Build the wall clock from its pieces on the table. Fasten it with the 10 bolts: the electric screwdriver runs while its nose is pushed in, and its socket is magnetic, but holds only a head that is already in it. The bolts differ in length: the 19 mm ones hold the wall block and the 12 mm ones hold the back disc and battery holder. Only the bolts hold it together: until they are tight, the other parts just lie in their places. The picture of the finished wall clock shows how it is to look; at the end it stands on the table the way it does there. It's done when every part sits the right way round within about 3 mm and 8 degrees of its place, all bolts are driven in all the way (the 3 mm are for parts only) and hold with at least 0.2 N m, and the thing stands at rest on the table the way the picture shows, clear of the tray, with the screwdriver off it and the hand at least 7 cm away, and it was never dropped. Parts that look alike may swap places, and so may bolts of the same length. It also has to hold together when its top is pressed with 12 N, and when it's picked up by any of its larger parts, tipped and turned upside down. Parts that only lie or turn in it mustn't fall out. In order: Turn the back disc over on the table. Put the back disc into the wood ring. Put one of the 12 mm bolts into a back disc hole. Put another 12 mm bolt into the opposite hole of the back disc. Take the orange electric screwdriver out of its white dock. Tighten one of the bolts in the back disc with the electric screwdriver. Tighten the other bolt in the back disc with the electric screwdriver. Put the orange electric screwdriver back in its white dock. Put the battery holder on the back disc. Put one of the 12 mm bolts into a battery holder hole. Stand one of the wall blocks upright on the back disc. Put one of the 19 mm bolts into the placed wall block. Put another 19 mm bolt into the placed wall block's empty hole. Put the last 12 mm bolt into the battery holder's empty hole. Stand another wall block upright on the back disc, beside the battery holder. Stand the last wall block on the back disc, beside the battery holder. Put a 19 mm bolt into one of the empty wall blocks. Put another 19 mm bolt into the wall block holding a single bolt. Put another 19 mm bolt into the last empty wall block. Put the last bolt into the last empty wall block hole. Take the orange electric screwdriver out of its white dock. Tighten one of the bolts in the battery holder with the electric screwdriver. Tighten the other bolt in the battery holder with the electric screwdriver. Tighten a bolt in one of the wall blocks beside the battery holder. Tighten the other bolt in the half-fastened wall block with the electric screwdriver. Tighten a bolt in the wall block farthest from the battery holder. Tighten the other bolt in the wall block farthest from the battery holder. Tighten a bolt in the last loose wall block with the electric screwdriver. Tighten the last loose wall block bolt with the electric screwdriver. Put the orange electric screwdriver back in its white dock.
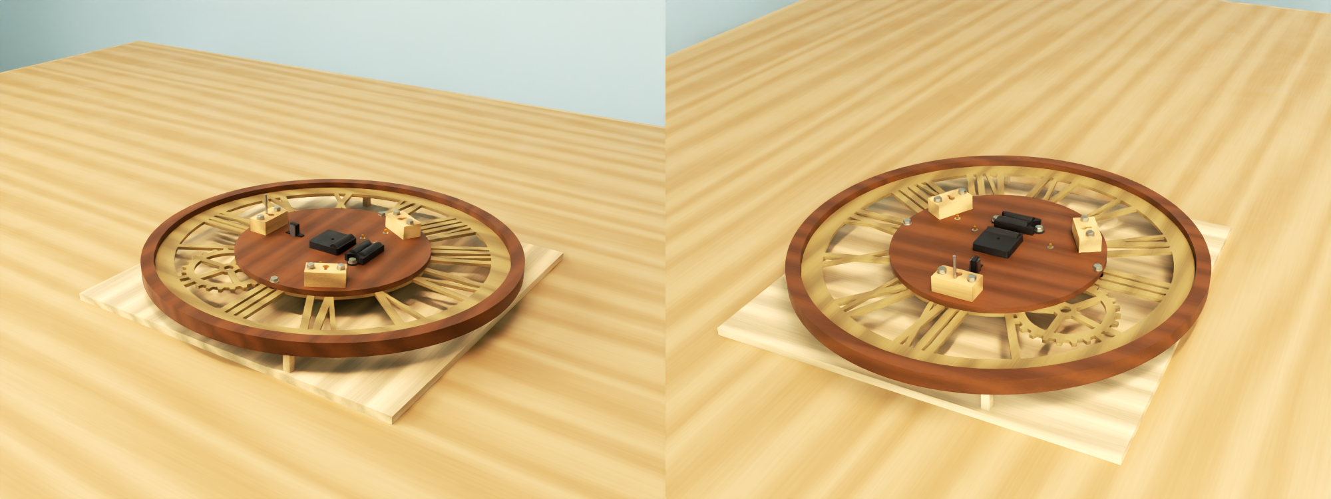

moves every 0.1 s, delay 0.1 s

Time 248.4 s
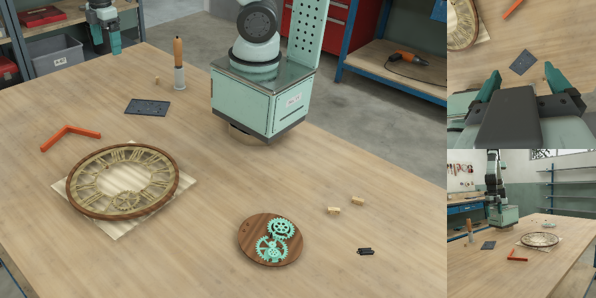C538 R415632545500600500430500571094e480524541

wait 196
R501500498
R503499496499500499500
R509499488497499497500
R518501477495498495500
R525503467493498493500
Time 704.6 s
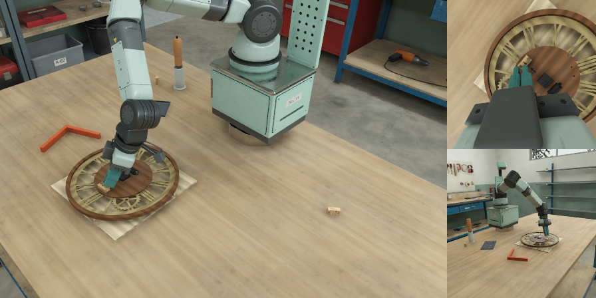C538 R429684447456589493484500599006e446574509

R501503500
hold
hold
hold
hold
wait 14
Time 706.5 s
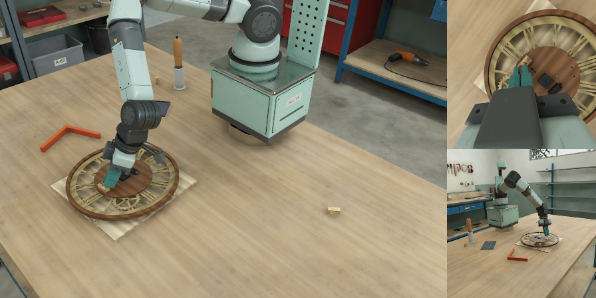C538 R429684447455589493484500599006e446574509

hold
R500502500
R500501500
R501500500
R501500501500500500500
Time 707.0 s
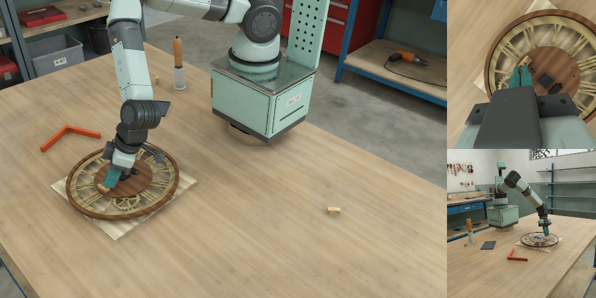C538 R429684447455589493484500599006e446574509

hold
R500501501500500501500
R500501500
R500502500
hold
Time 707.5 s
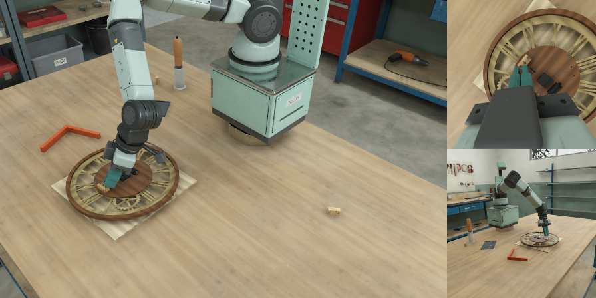C538 R429684447455589493484500599006e446574509

R500501500
hold
hold
hold
hold
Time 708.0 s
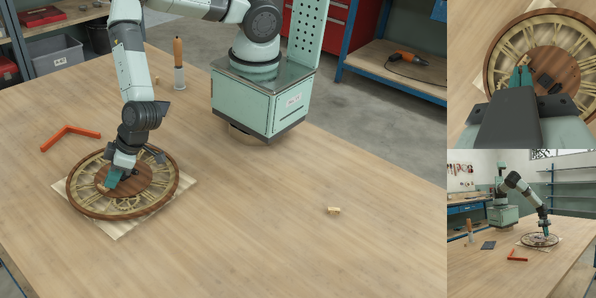C538 R429685447455589493484500599006e446575508

hold
hold
hold
hold
hold
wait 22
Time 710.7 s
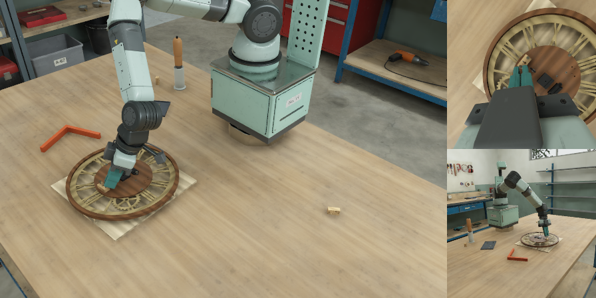C538 R429685447455589493484500599006e446575508

hold
hold
hold
hold
hold
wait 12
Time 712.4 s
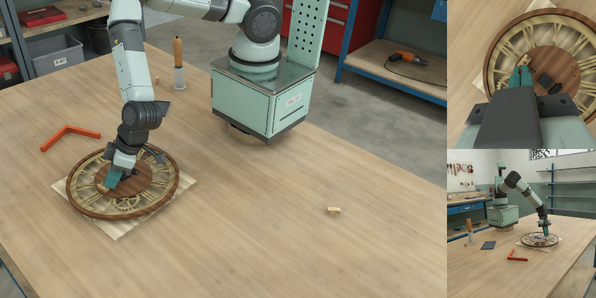C538 R429685447455589493484500599006e446575508

hold
hold
hold
hold
hold
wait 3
